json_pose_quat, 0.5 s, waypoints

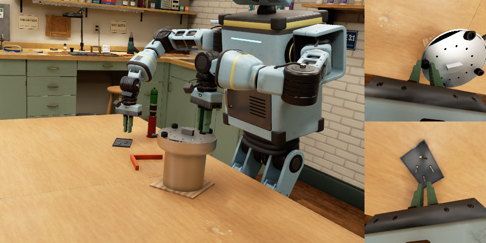R 346 -475 57, 0 0 -100, 63 -77 0, 10. L 376 151 235, 0 1 -100, 0 -100 -1, 21. Base. Camera 1149 1226 572, -53 -82 -24, -85 52 8
{"right": {"position": [0.346, -0.475, 0.057], "rotation": [0.002, 0.941, 0.337, -0.002], "gripper": 0.010}, "left": {"position": [0.376, 0.151, 0.235], "rotation": [0.003, -1.000, 0.000, -0.001], "gripper": 0.021}, "base": [0.000, 0.000, 0.000]}

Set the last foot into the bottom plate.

{"right": {"rotation": [0.002, 0.941, 0.337, -0.001]}, "left": {"position": [0.376, 0.151, 0.228], "gripper": 0.001}}
